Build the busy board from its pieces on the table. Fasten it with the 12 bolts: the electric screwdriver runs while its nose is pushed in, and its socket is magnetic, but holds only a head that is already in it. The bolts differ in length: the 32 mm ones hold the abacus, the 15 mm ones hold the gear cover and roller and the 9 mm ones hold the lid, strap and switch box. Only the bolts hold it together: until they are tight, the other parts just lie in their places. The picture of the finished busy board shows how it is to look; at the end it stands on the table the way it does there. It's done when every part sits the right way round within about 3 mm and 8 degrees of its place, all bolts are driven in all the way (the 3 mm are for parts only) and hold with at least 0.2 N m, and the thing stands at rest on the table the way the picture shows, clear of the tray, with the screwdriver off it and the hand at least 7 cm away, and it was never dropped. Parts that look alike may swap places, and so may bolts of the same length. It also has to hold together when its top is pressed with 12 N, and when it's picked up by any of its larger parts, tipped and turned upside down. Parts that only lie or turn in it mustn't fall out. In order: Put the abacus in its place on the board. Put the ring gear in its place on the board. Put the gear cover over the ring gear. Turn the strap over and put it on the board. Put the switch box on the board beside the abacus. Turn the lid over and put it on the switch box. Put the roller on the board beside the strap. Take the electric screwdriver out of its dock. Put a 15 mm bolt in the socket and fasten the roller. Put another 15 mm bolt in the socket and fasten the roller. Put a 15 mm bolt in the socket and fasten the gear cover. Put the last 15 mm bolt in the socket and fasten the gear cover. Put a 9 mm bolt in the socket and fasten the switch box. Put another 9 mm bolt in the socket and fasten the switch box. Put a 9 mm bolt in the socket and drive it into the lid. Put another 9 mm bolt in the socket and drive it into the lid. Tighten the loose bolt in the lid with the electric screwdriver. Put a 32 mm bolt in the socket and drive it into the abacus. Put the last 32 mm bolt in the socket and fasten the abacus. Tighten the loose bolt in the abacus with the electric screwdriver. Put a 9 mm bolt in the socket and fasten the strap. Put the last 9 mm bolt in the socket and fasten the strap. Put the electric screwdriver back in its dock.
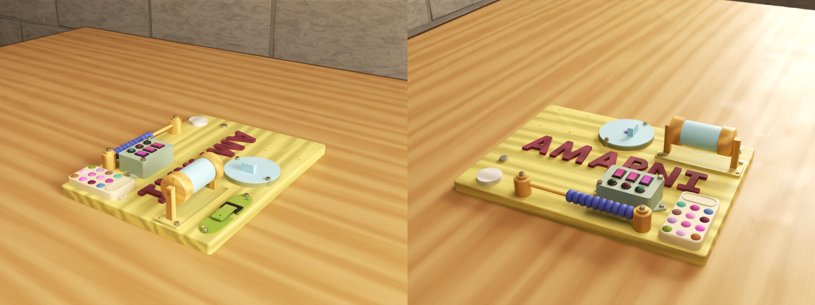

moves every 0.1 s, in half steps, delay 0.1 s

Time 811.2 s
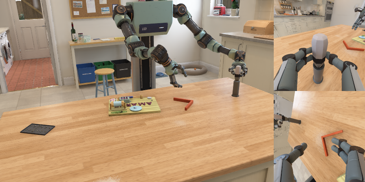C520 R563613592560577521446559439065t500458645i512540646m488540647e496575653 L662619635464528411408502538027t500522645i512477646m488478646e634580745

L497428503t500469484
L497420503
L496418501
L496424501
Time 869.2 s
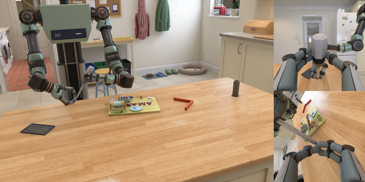C520 R408630570577558527480562424000t500495629i512504630m488503630e337595630 L428598578409473469466507594027t500521644i512477646m488477646e454594668

Rt500502499
Rm500498499
L499496504
L499492504
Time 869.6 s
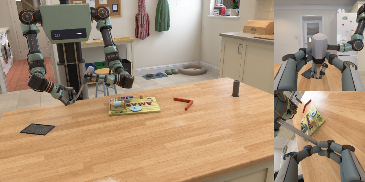C520 R408630570577558527480562424000t500495629i512504630m488503630e337595630 L428598578409473469466507594027t500521644i512477646m488477646e454594668

L501490504
L503490503
L501492502
hold
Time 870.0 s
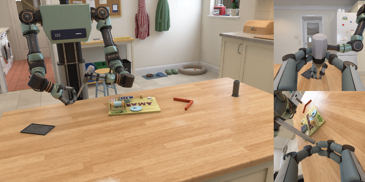C520 R408629570577557527481562424000t500495629i512504630m488503630e337595630 L428597579409473469466507594027t500521644i512477646m488477646e454594668

hold
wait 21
L503492505
L507482506
L512472507
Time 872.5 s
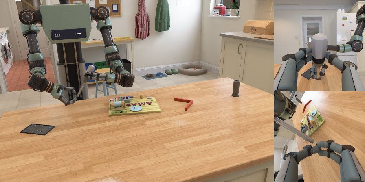C520 R408630570577558527480562424000t500495629i512504630m488503630e337595630 L429596579409473469466507594027t500521644i512477646m488477646e454594668

R499500504 L516466509
L516466510
R499498502 L512472509
L509480506
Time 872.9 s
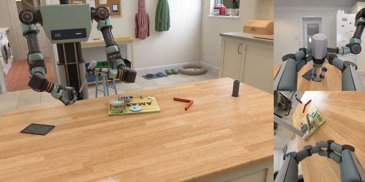C520 R408630570577558527480562424000t500495629i512504630m488503630e337595630 L432590580409473469466507594027t500521644i512477646m488477646e457595671

hold
hold
L498496501
hold
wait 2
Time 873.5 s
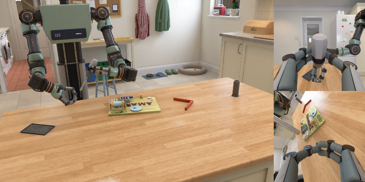C520 R408630570577558527480562424000t500495629i512504630m488503630e337595630 L433588581409473469466507594027t500521644i512477646m488477646e458594671

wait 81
L498498501499500502500
L497506497501500504500
L494516492502502507500
L491524487504502509500
L490528485506502510500
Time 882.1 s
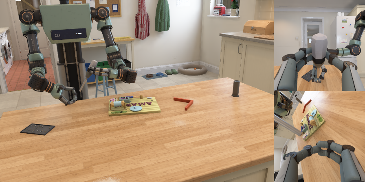C520 R408630570577558527480562424000t500495629i512504630m488503630e337595630 L433590580410470470467505594027t500521644i512477646m488477646e457594670

L489524489504500507500
L488516497
L491506502
L495500503
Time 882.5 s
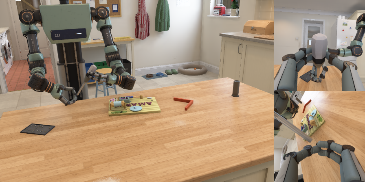C520 R408630569577558527480562424000t500495629i512504630m488503630e337595630 L431596577411466469467501594027t500521644i512477646m488477646e455593665

hold
hold
hold
hold
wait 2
